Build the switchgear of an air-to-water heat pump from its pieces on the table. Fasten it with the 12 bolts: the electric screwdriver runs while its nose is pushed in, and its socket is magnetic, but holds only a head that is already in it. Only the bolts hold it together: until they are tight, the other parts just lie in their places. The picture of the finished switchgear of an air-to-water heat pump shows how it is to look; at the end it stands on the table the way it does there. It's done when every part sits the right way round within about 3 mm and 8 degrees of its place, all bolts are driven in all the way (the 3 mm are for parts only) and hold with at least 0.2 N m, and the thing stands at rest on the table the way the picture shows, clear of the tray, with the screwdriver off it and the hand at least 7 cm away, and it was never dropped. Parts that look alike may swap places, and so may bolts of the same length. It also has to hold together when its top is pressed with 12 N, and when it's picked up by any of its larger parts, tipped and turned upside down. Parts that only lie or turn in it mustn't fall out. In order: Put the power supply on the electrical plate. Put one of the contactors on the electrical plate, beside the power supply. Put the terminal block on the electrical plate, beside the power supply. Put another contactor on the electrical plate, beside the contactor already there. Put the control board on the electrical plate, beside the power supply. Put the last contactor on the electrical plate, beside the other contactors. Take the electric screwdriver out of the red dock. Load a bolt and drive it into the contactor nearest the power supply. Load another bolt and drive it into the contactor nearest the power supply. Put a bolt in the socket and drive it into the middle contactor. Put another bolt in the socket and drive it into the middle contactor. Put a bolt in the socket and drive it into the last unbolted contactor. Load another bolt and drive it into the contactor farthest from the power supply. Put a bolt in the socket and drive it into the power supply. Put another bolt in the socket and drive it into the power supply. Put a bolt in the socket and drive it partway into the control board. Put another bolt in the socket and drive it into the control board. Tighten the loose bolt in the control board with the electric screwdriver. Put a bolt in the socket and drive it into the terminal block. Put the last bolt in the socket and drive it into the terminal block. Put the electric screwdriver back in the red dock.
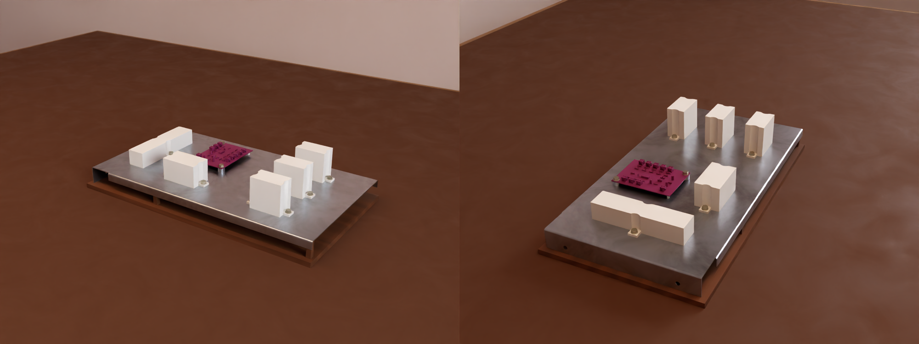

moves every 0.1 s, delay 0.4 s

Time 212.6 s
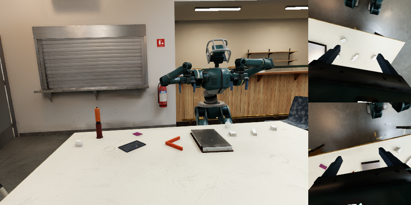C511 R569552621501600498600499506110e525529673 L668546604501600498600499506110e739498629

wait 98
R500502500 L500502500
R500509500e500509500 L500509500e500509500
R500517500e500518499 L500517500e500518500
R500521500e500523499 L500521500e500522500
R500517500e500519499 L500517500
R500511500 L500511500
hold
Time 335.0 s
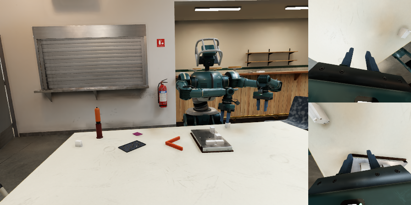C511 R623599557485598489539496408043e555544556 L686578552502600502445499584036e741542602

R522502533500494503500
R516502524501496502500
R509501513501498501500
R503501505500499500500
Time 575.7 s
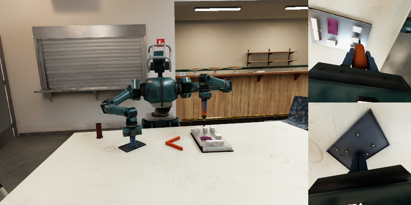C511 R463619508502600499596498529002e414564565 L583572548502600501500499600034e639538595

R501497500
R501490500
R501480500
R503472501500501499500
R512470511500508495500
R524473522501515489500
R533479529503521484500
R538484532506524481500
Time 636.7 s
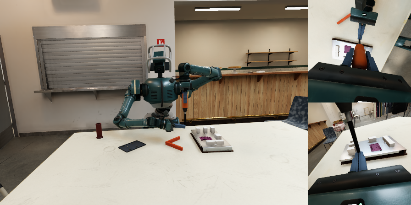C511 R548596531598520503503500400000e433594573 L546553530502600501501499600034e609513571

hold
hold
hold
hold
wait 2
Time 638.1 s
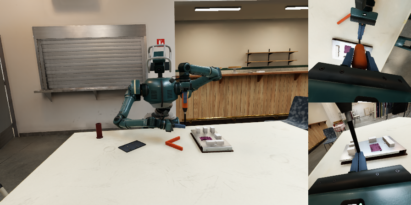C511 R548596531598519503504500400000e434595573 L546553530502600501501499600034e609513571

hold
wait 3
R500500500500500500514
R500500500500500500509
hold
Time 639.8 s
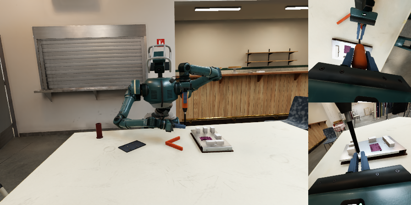C511 R548596531598519503504500400009e434595573 L546553530502600501501499600034e609513571

R471501496492498506500 L545498491
R464505492485496512500 L550500490
R456509489477492518500 L552500491
R449510486472488523500 L554500491e522506517
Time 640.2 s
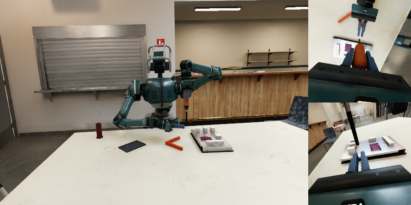C511 R545595531598519503503500400009e432595574 L550549529502600501501499600034e611513573

R446512485471485525500 L555499492
R443512485471482526500 L549502492
R442511485473480526500 L538508492
R441510484474477527500 L526515493
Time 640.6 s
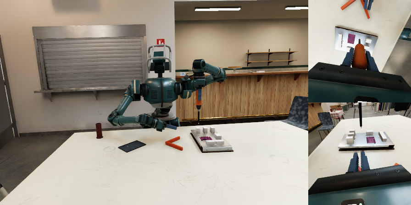C511 R530597527593536503511480403009e422588574 L570549526502600501501499600034e621517579

R444510485478474527500 L512522495500500499500
R442510484480472527500 L504527496
R441509484483471526500 L500528497
R440508484486469527500 L499526498
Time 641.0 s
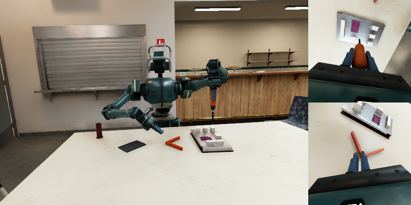C511 R506602521573568502546452425009e413575571 L591551522501600501501499600034e628520585

R442506485490469527500 L499521499
R448506486493471524500 L500515499
R457508489496476520500
R470512493498483514500
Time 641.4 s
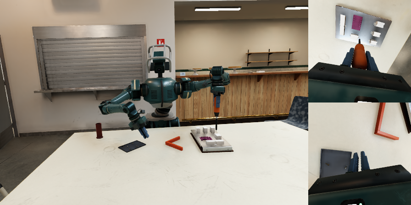C511 R481607514542591500586461467009e410565569 L594562521502600501501499600034e630525586

R485516496499490508500
R495515499
R500509500
hold
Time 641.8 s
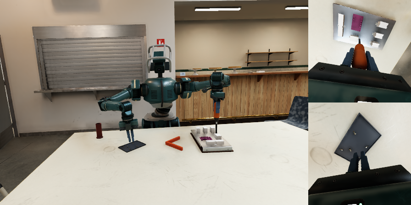C511 R459609508508600499599492509009e410559567 L594569520502600501501499600034e631527585

hold
hold
hold
hold
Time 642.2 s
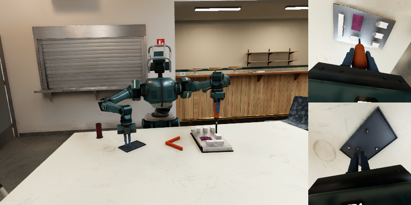C511 R455615507502600499598499518009e410560567 L594569520502600501501499600034e631527585

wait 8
L500500500
L500501498
L500502497
hold
L500500500
L501500499
L502500500
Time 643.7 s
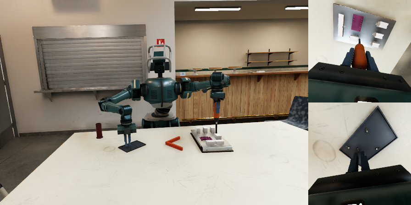C511 R455615507502600499598499518009e410560567 L594569520502600501501499600034e631528585

L501500501
L500500503
L498500503
L498500501
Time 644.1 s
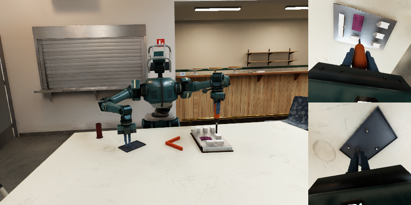C511 R455615507502600499598499518009e410560567 L594570519502600501501499600034e631528585

L497500499
L498500498
L500500497
L502499498
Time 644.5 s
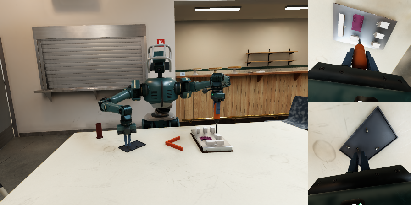C511 R455615507502600499598499518009e410560567 L594570520502600500501500600034e631528586

L502499500
L502500501
L500500501
L499501501
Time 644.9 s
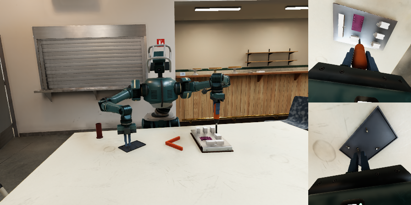C511 R455615507502600499598499518009e410560567 L594571519503600501501499600034e630528584

hold
L500502500
L500502500
hold
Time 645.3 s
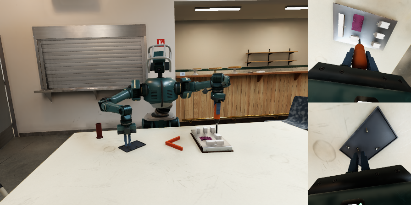C511 R455615507502600499598499518009e410560567 L594571519502600501501499600034e631528585

hold
hold
hold
hold
hold
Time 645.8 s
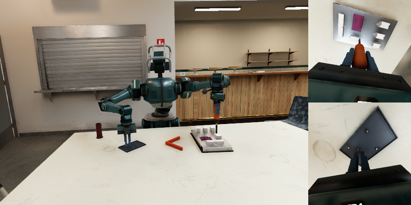C511 R455615507502600498598499518009e410560567 L594571519503600501501499600034e631528585

hold
hold
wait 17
R499503500 L500501500
R498507501
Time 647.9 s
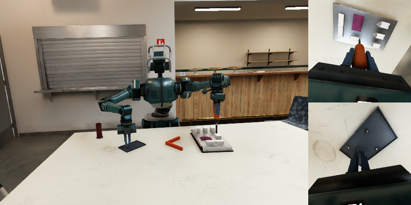C511 R455615507502600498598499518009e410560567 L594571519503600501501499600034e631528585

R497510501 L500502500
R499509500 L500504500
R500507499 L500507500
L500508500
R500501500 L500508500
R500500500500500500503
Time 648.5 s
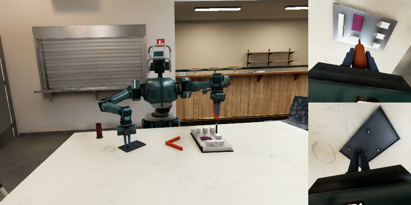C511 R454617507502600499598499518009e410561567 L594571519503600501501499600034e631528585

R500500500500500500503
R500500500500500500497
hold
hold
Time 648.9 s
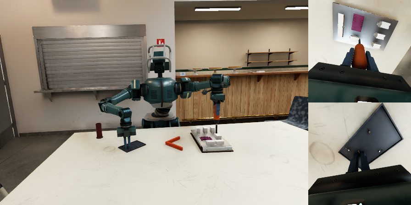C511 R454619507502600498598499518009e410562567 L594572519503600501501499600034e631529585

R500501500
R500501502
R499501503
R499502502
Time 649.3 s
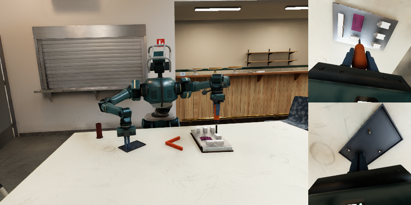C511 R454619507502600498598499518004e410562568 L594572519503600501501499600034e631529585

R499503501
R500503501500500500495
hold
hold
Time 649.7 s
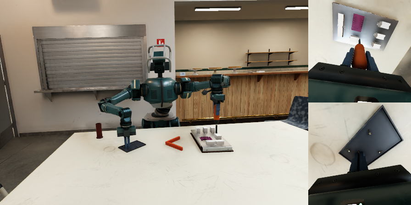C511 R454619508502600498598499518004e409562568 L594572519503600501501499600034e631529585

hold
hold
hold
hold
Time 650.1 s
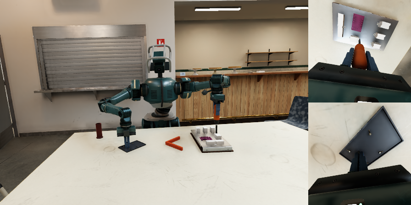C511 R454619508502600498598499518002e409562568 L594572519503600501501499600034e631529585

hold
hold
hold
hold
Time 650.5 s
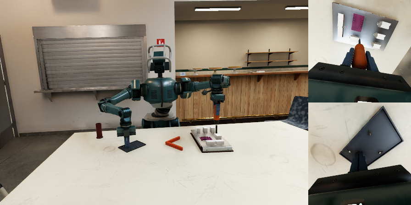C511 R454619508502600498598499518002e409562568 L594572519503600501501499600034e631529585

hold
hold
hold
hold
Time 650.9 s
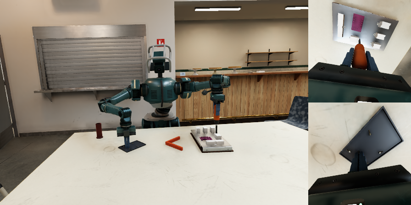C511 R454619508502600498598499518002e409562568 L594572519503600501501499600034e631529585

hold
hold
hold
hold
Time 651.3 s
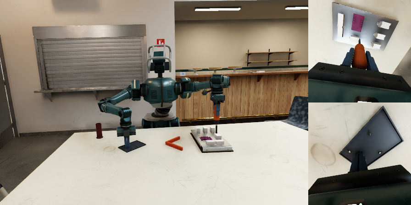C511 R454619508502600498598499518002e409562568 L594572519503600501501499600034e631529585

hold
hold
hold
hold
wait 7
